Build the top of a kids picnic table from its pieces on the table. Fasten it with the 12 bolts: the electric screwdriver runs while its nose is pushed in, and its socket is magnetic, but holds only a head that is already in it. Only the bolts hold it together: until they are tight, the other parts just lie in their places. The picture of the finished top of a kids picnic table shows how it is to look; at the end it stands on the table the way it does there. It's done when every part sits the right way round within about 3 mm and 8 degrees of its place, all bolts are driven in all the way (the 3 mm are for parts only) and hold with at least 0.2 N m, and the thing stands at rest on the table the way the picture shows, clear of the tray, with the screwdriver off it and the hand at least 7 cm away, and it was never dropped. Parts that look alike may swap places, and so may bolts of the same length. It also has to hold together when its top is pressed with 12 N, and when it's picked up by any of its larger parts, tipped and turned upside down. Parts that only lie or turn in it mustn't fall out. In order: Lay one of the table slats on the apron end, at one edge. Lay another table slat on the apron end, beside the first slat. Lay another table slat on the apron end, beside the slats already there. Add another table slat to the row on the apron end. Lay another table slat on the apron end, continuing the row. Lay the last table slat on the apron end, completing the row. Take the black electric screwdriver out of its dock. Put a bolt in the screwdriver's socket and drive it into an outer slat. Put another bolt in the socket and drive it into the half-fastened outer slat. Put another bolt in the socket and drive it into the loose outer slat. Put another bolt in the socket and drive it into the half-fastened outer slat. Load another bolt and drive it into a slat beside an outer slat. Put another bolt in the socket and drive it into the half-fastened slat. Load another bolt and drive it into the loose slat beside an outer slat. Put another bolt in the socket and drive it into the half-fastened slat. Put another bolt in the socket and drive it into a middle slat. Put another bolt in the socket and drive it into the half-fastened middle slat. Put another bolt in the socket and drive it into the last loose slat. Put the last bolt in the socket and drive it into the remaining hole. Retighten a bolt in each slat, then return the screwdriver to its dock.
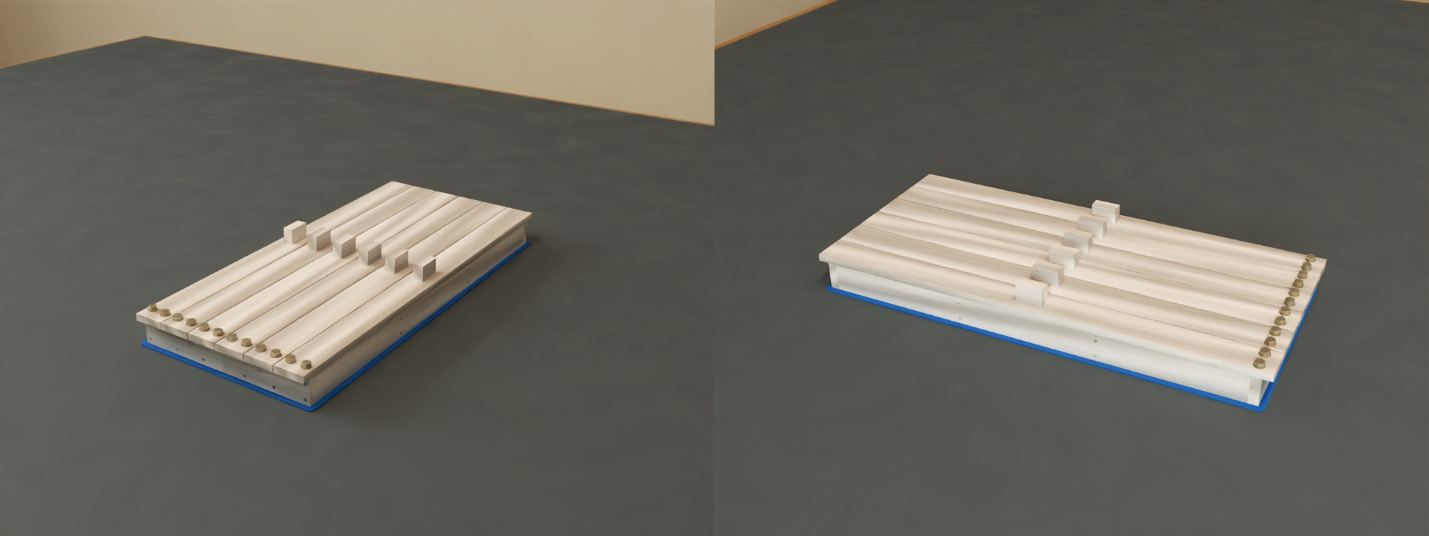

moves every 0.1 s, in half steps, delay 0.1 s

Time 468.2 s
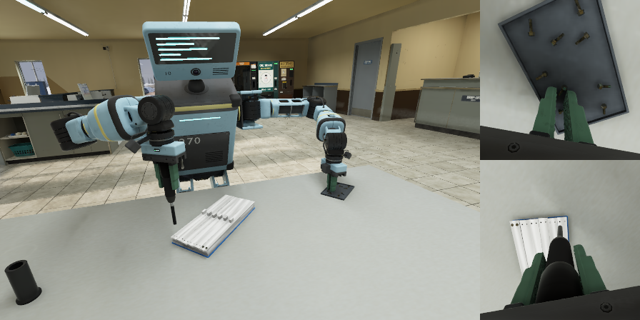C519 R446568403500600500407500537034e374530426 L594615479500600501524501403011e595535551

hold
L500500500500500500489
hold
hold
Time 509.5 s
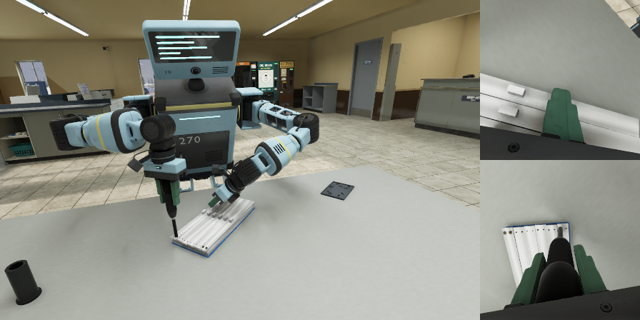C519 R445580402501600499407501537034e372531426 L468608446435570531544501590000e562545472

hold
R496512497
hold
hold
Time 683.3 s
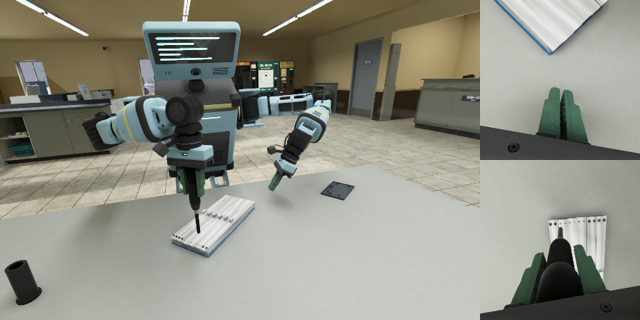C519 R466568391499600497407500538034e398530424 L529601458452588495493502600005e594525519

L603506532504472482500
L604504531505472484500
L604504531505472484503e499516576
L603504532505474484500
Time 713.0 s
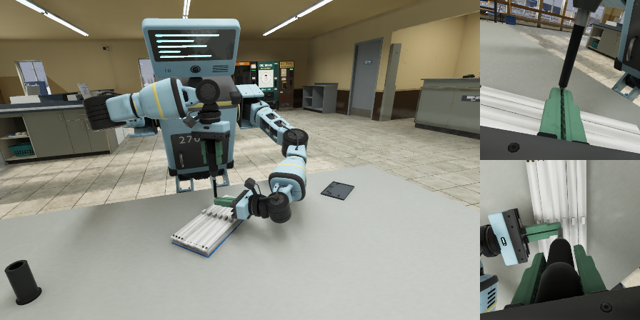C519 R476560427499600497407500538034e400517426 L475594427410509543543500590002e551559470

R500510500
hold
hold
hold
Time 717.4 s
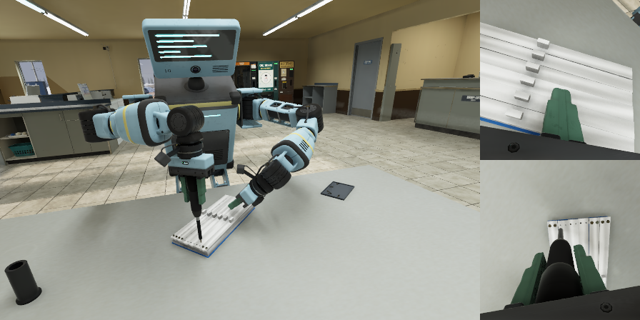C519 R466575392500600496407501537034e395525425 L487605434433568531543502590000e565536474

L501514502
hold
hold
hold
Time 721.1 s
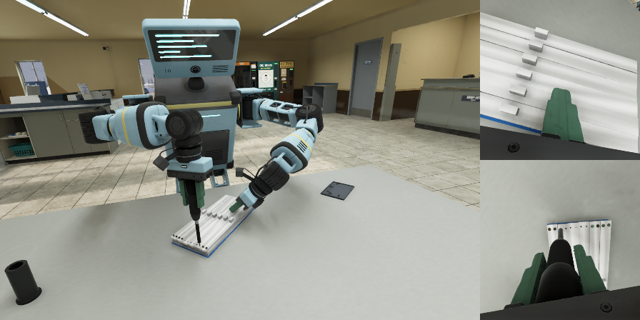C519 R465577390500600496407501537034e395526425 L488608434435570530543501590000e565536474

hold
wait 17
R500496500
R500494500
hold
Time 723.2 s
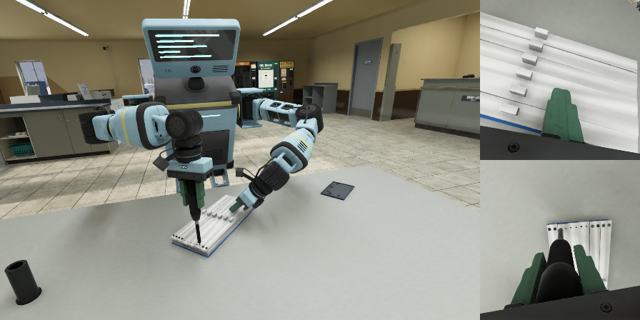C519 R465577390500600497407501537034e395526425 L488608434435570530543501590000e565536474

R501500502
hold
R500502500
hold
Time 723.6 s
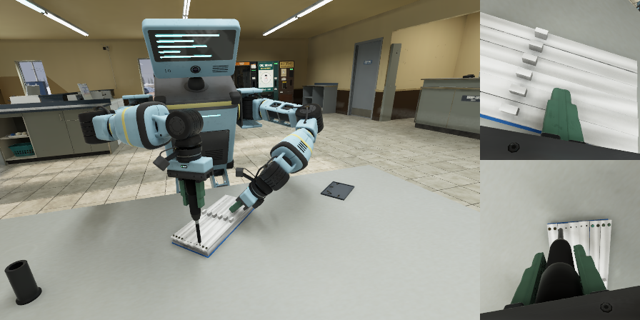C519 R465577391500600496407501537034e395526425 L488608434435570530543501590000e565536474

R500502500
R500502500
R499502498
R499502498
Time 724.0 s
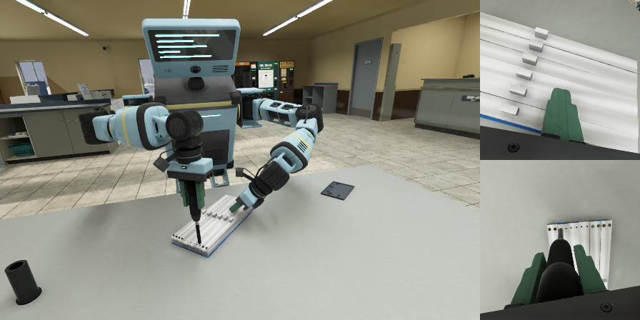C519 R465577390500600497407501537034e395526425 L488607434435570530543501590000e565536474

R500502500
R500502500
R500502500
R500504500
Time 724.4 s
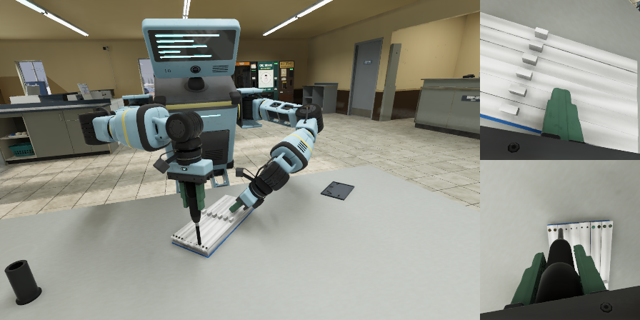C519 R465578390500600497407501537034e395527425 L488607434435570530543501590000e565536474

R500504500
R500498500
hold
hold
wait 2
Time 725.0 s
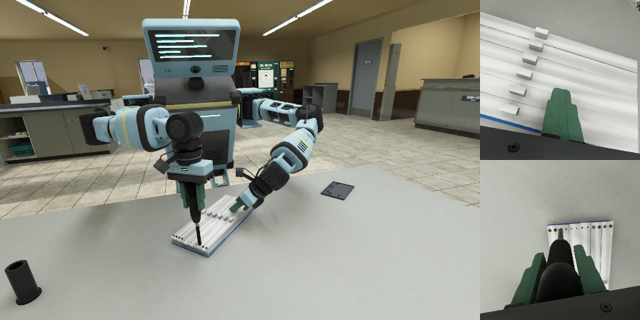C519 R465578390500600496407501537034e395527425 L488608434435570530543501590000e565536474

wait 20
R500500500
R501500497
R501502497 L500502500
R503502501
R502502503
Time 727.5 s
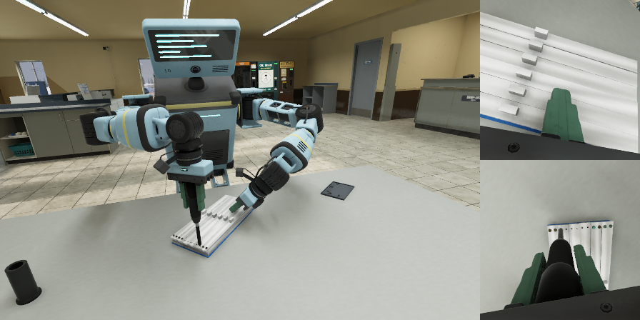C519 R465578390500600497407501537034e396527425 L488608434435570530543501590000e565536474

R500502504
R497500504
R497500502
R496502500
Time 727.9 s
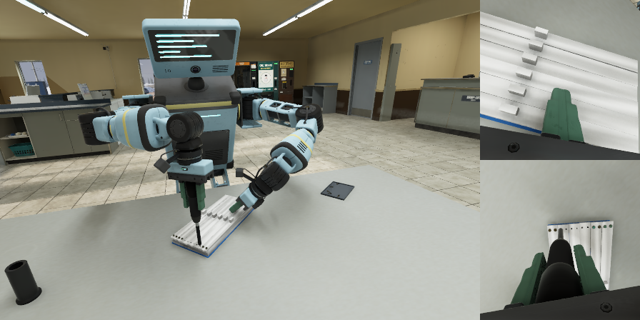C519 R465578390500600496407502537034e395527425 L488608434435570530543501590000e565537474

R496502497
hold
R500502496
R501502497
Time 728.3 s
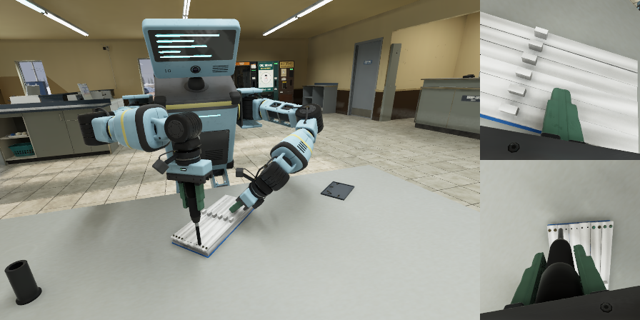C519 R465578390501600497407502537034e394527425 L488608434435570530543501590000e565536474

R502502499
R503502501
R502502503
hold
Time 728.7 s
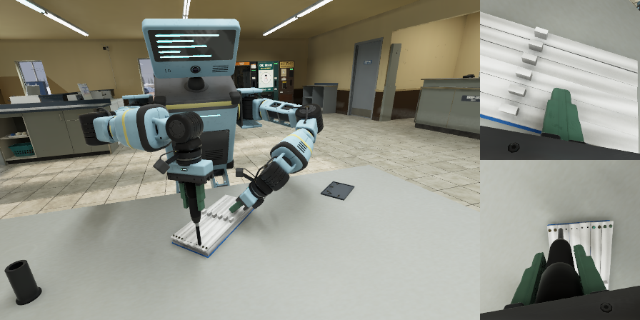C519 R465578390500600497407501538034e395527425 L488608434435570530543501590000e565536474

R499502503
R497502502
hold
R497500499
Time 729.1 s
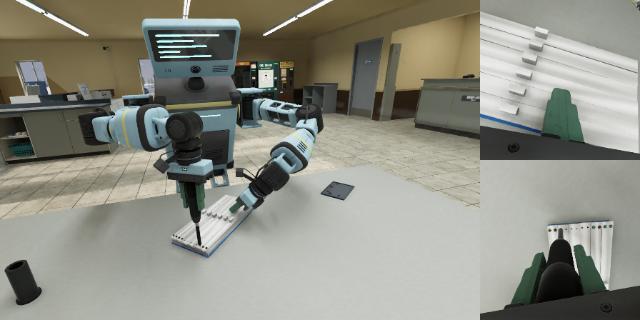C519 R465578390501600496407502537034e394527425 L488608434435570530543501590000e565536474

L500502500
R499502498 L500504500
R500502500 L500504500
L500504500
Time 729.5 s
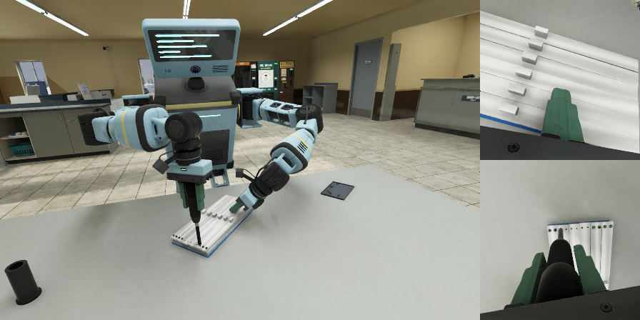C519 R465578390501600496407502537034e394527425 L488608434435570530543501590000e565537474

R500502500
L500506500
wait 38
R501506502
R501508502
hold
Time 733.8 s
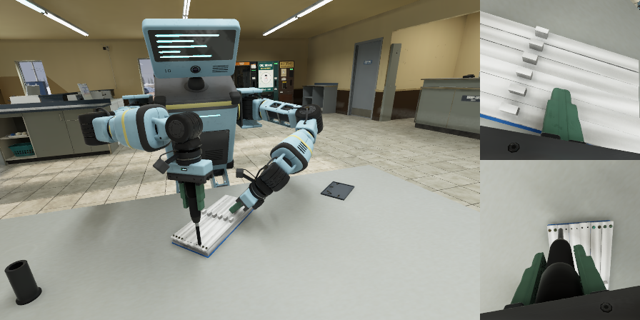C519 R465578390501600496407502537034e395527425 L488608434435569530543502590000e565537474

R500508500
R500510500
hold
hold
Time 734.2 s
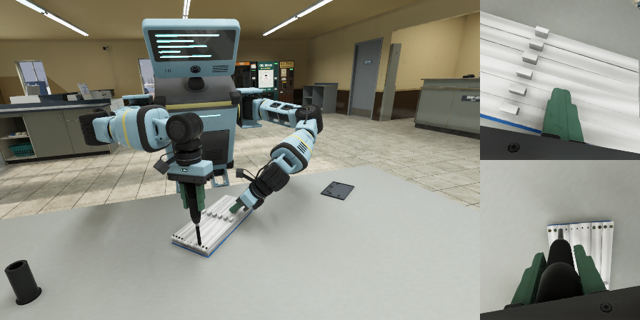C519 R465579390500600496407502537034e395527425 L488608434435569530543502590000e565537474

R500510500
hold
R500510500
hold
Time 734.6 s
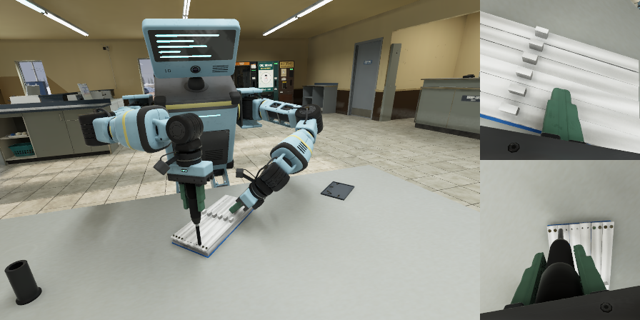C519 R465579390500600496407502537034e395528425 L488608434435569530543502590000e565537474

R500510500
hold
R500512500
hold
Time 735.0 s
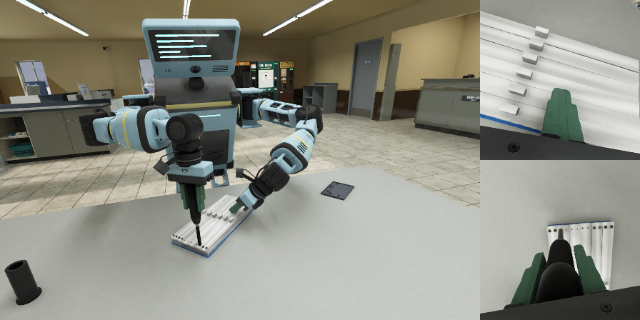C519 R465579390500600496407502537034e395528425 L488608434435569530543502590000e565537474

hold
hold
hold
hold
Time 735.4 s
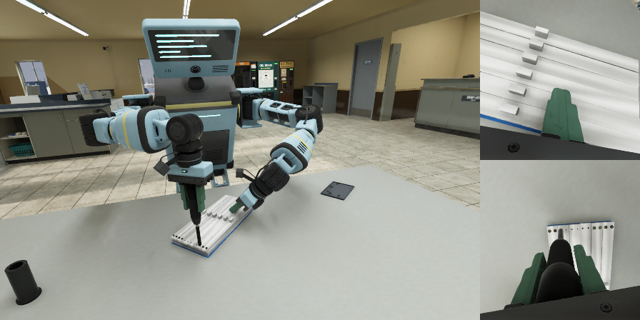C519 R465580390500600496407502537034e395528425 L488608434435569530543502590000e565537474

R500512500
hold
hold
hold
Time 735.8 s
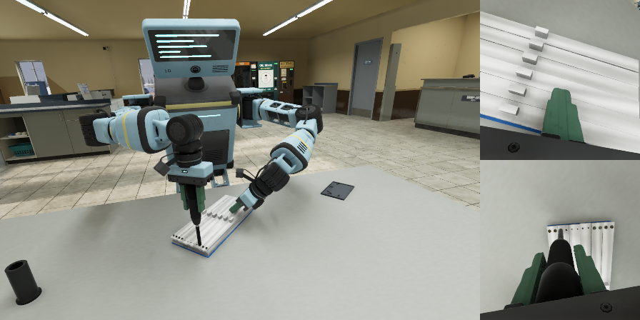C519 R465580390500600496407502537034e395528425 L488608434435569530543502590000e565537474

hold
hold
hold
hold
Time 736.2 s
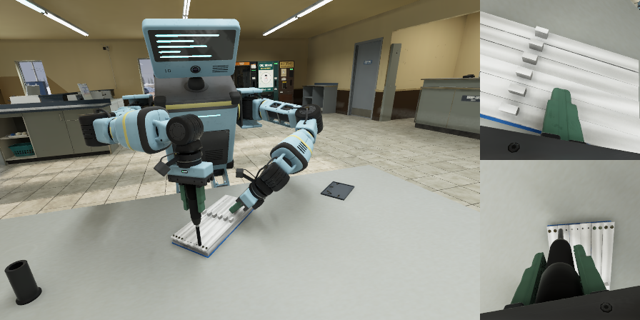C519 R465580390500600496407502537034e395528425 L488608434435569530543502590000e565537474

R500512500
hold
hold
hold
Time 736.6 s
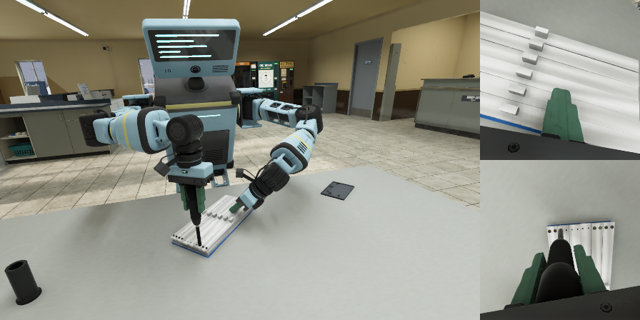C519 R465580390500600496407502537034e395528425 L488608434435569530543502590000e565537474

hold
hold
hold
hold
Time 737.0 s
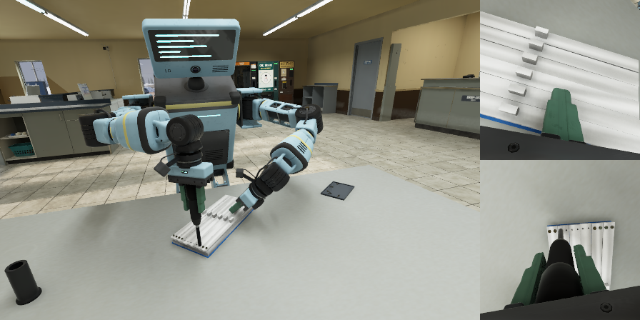C519 R465580390500600496407502537034e395528425 L488608434435569530543502590000e565537474

R500512500
hold
hold
hold
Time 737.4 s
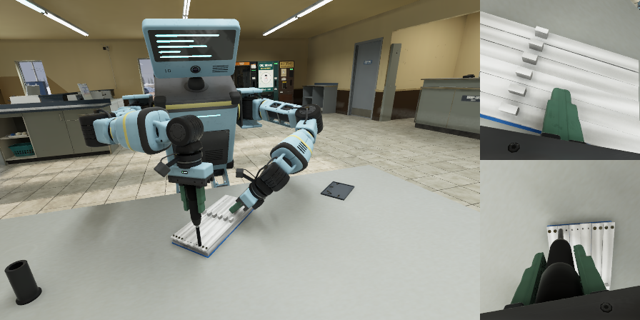C519 R465580390500600496407502537034e395528425 L488608434435569530543502590000e565537474

hold
hold
hold
R500512500
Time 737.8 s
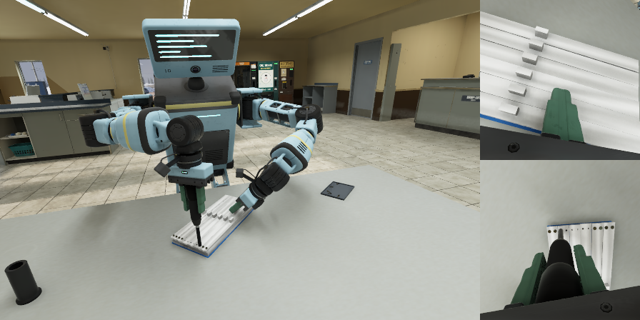C519 R465580390500600496407502537034e395528425 L488608434435569530543502590000e565537474

hold
hold
hold
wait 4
Re503554501
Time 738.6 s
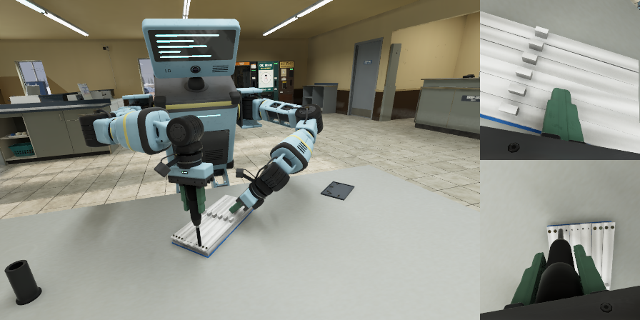C519 R465580390500600496407502537034e395528425 L488608434435569530543502590000e565537474

hold
hold
hold
hold
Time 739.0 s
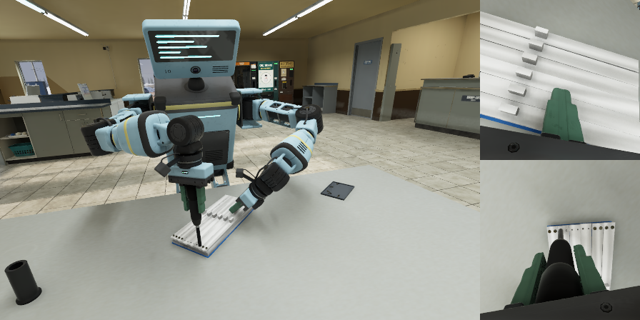C519 R465580390500600496407502537034e395534425 L488608434435569530543502590000e565537474

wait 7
R500510500
R500504500
R500494500
R498482501
R497468504 L500502500
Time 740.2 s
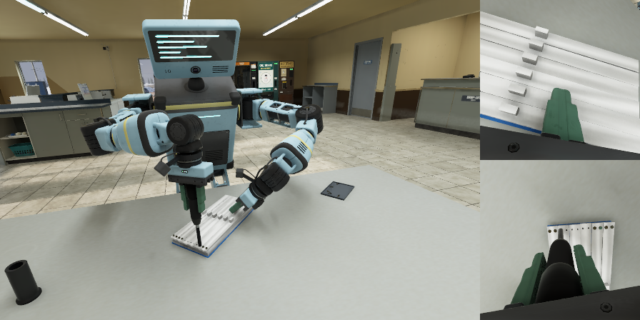C519 R465580390500600496407502537034e395534425 L488608434435569530543502590000e565537474

R493450508501500502500 L501494502
R492448511501500502500 L505480504499500498500
R493460508501500502500 L521460509498502497500
R496476505 L537454516496504493500
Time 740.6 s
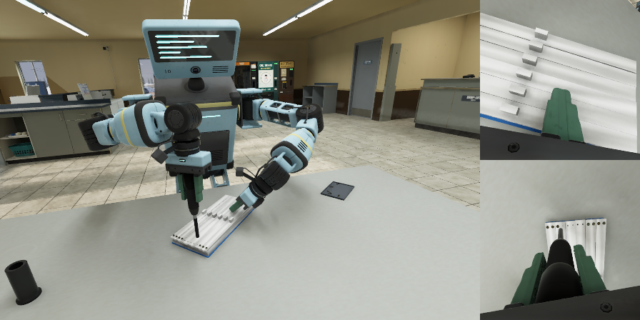C519 R464571392499600496407501537034e395530424 L488606434435570530543501590000e566536474

L560466526493506488500e535454533
R500494500 L580482533493508483514
L591496536491510484506
L596508540490510483500e543476552
